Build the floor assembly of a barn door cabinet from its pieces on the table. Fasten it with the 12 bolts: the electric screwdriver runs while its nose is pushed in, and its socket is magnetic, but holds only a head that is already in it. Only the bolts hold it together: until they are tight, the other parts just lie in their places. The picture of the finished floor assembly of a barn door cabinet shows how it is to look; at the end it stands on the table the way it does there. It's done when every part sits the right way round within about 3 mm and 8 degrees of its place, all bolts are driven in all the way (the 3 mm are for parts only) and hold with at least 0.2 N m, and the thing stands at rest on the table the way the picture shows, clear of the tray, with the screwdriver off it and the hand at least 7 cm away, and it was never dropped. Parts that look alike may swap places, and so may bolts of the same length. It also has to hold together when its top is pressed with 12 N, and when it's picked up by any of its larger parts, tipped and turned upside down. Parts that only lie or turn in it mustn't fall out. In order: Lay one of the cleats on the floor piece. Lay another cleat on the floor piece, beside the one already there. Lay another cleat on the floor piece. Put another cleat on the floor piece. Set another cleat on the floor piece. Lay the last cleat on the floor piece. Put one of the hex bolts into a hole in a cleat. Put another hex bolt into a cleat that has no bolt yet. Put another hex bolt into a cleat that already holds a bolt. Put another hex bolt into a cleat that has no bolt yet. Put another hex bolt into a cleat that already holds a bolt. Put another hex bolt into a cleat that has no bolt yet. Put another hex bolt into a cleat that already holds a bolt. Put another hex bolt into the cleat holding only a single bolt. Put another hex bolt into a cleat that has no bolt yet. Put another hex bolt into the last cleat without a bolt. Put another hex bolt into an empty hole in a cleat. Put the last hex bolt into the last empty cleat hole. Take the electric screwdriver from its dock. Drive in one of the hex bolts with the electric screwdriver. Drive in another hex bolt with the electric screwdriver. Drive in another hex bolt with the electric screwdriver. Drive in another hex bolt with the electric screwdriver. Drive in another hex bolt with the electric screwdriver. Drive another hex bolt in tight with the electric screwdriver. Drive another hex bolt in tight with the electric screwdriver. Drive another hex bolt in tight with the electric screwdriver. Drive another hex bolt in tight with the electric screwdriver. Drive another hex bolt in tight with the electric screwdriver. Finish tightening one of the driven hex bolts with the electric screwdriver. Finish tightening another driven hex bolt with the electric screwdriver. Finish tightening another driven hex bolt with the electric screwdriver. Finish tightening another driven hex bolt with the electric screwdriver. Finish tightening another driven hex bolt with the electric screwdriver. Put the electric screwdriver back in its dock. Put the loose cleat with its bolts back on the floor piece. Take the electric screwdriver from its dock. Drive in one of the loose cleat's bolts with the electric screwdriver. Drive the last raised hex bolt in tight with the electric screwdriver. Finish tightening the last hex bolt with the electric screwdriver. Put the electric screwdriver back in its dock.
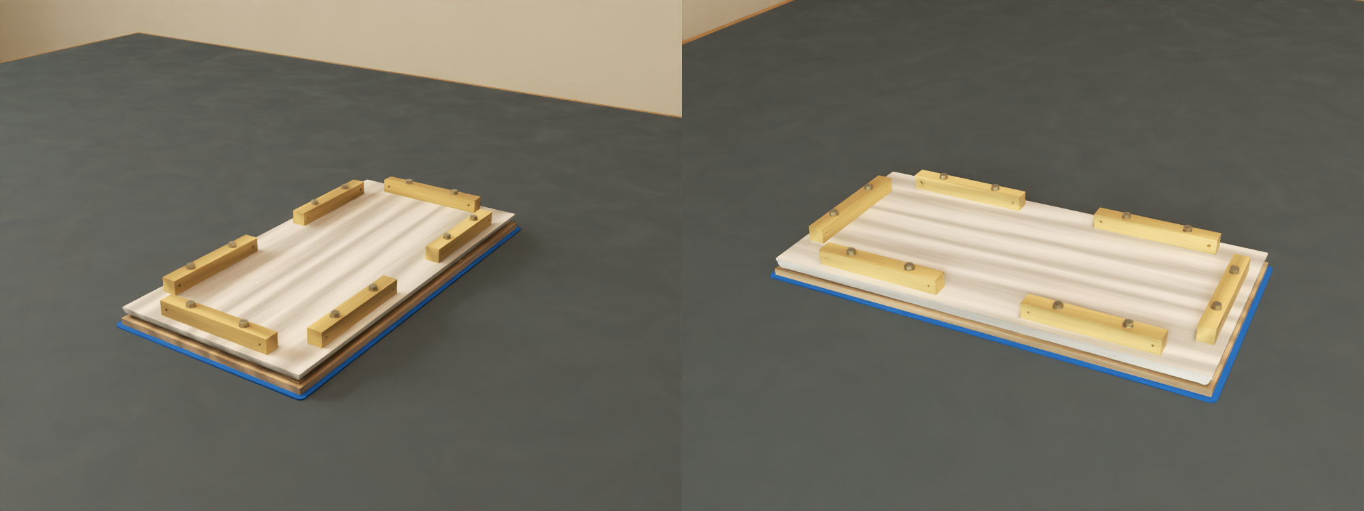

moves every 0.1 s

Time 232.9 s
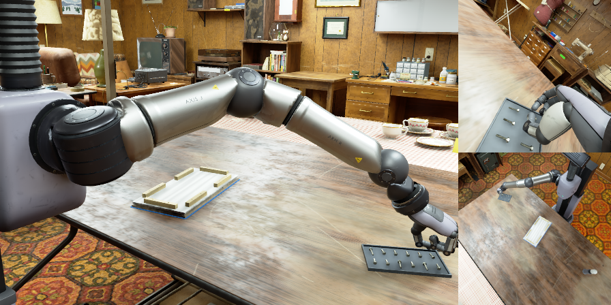C516 R598598441508597522592501462001t515530590i515549592m505537562r492534555e506523448

R505507504500478499500
R504505503500481499500
R503504502500485500500
R501501501500490500500
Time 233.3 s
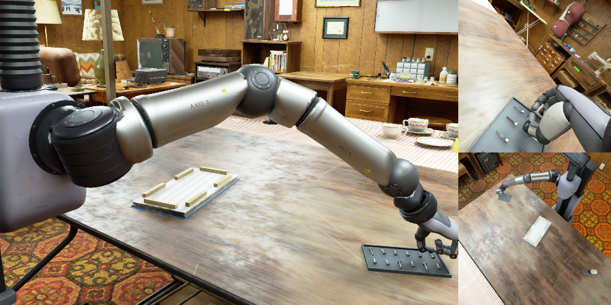C516 R600601442504597523598500482001t515530590i515549592m505537562r492534555e510522440

hold
R499499500
R499499500
hold
hold
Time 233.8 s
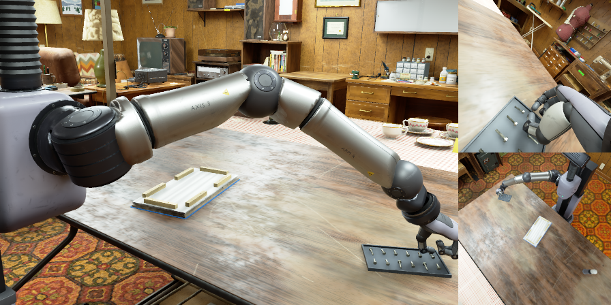C516 R600601442503597523599500487001t515530590i515549592m505537562r492534555e511522438

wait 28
R499500502500499500500
R499502505
R499505509500498500500
R500507512
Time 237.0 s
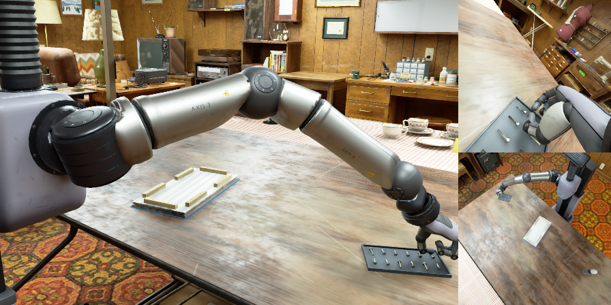C516 R600602443503597523599500488001t515530590i515549592m505537562r492534555e511523438

R500508511500498500500
R500507508
R500506504
hold
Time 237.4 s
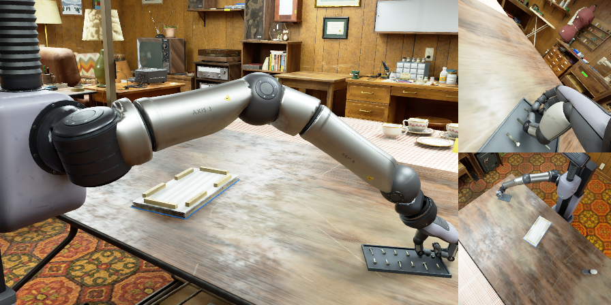C516 R600605446502597523599501489001t515530590i515549592m505537562r492534555e511525439

R499502501
R499502501
hold
R499502501
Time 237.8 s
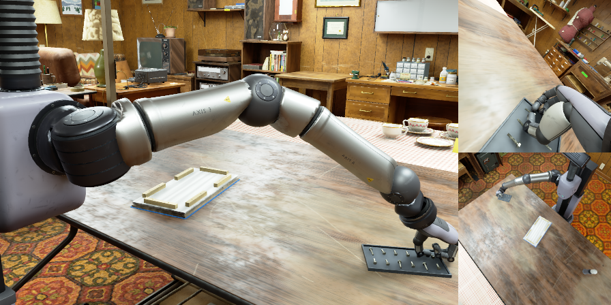C516 R600605446502597524599500489000t515530590i516548591m505537562r492534555e511526439

hold
Rt500505500i500496501
hold
R499502501500500500500i500496501
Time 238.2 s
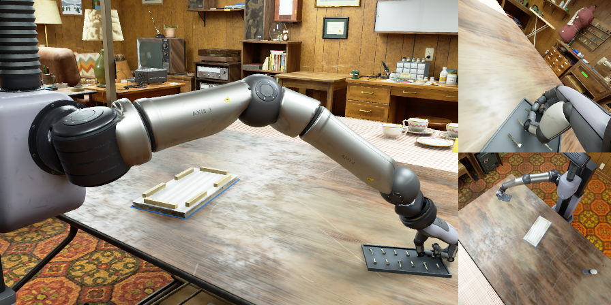C516 R600605447502597524599500489000t515533590i516545591m505537562r492534555e511526439

Rt500504500i500497500
Rt500500499i500499499
R498502500m500500498r500500499
Rr500500498
